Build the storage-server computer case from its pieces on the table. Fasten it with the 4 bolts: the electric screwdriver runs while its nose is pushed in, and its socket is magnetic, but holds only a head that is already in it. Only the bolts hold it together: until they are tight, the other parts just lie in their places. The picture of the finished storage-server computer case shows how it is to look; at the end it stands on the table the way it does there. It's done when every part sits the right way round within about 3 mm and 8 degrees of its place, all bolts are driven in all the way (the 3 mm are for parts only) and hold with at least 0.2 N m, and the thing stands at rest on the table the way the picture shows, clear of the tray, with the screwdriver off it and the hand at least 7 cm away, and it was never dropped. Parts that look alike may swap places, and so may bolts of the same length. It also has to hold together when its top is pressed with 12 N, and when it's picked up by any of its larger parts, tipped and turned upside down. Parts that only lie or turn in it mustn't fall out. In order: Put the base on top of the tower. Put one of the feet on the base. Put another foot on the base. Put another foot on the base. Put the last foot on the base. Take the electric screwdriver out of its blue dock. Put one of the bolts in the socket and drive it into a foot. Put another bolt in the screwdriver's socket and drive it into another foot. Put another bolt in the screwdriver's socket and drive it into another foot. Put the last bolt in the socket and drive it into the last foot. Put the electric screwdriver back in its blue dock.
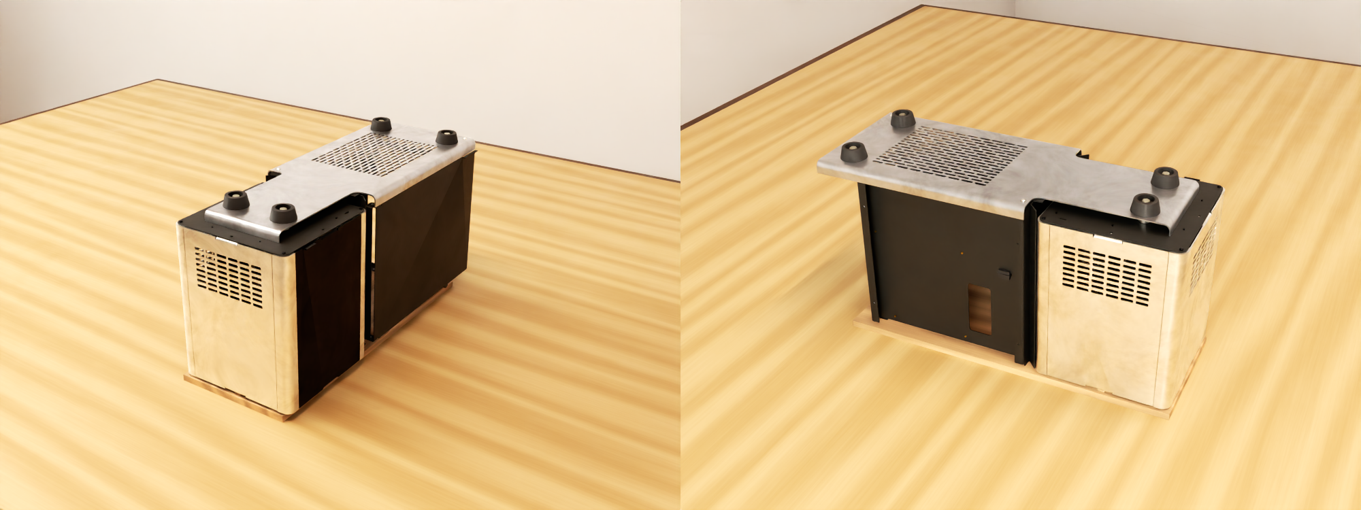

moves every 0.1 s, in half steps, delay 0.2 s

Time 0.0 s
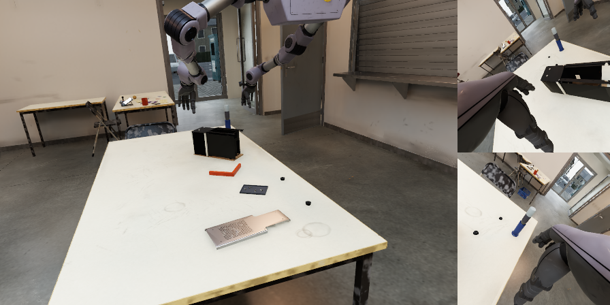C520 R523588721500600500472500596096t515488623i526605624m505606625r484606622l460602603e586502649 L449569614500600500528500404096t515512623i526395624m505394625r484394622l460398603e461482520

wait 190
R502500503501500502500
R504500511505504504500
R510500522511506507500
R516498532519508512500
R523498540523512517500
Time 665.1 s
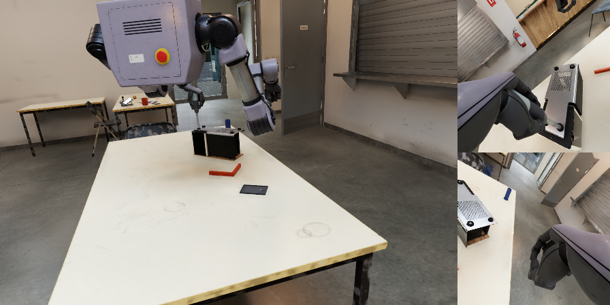C520 R546573609500600501520499598000t515541608i521550609m505544569r488541561l473538556e526569519 L449577675504600500402503482025t514482624i521443626m505442625r488457556l472460550e412537595

hold
hold
hold
hold
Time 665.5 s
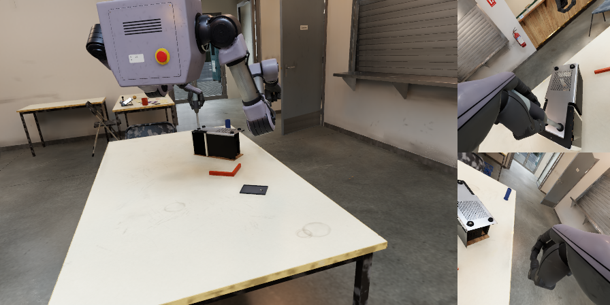C520 R546573609500600501520499598000t515541608i521550609m505544569r488541561l473538556e526569519 L449577675504600500402503482025t514482624i521443626m505442625r488457556l472460550e412537595

hold
hold
hold
hold
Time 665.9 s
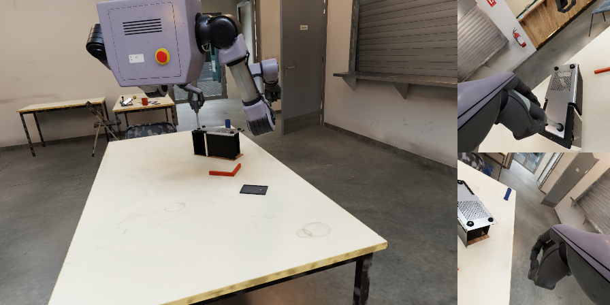C520 R546573609500600501520499598000t515541608i521550609m505544569r488541561l473538556e526569519 L449577675504600500402503482025t514482624i521443626m505442625r488457556l472460550e412537595

hold
hold
hold
hold
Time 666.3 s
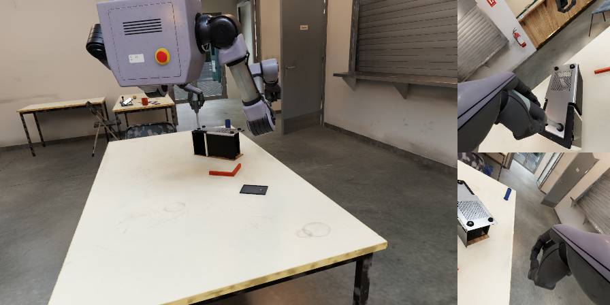C520 R546573609500600501520499598000t515541608i521550609m505544569r488541561l473538556e526569519 L449577675504600500402503482025t514482624i521443626m505442625r488457556l472460550e412537595

hold
hold
hold
hold
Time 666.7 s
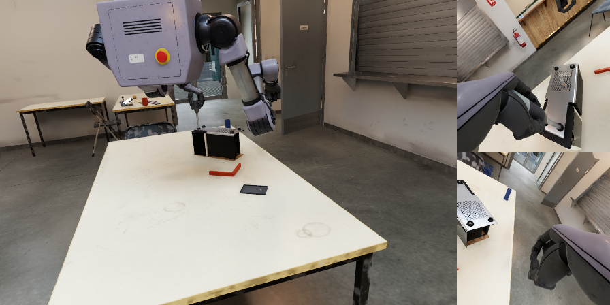C520 R546573609500600501520499598000t515541608i521550609m505544569r488541561l473538556e526569519 L449577675504600500402503482025t514482624i521443626m505442625r488457556l472460550e412537595

hold
hold
hold
hold
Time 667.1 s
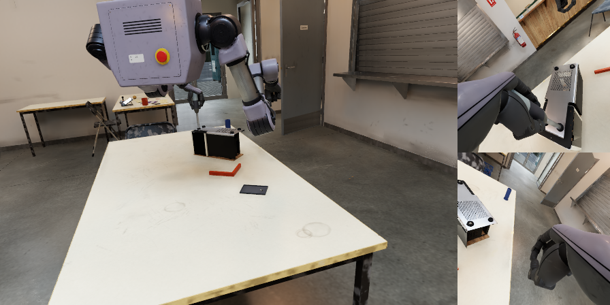C520 R546573609500600501520499598000t515541608i521550609m505544569r488541561l473538556e526569519 L449577675504600500402503482025t514482624i521443626m505442625r488457556l472460550e412537595

hold
hold
hold
hold
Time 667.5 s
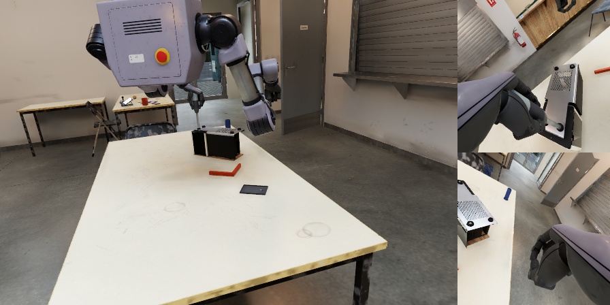C520 R546573609500600501520499598000t515541608i521550609m505544569r488541561l473538556e526569519 L449577675504600500402503482025t514482624i521443626m505442625r488457556l472460550e412537595

hold
hold
hold
hold
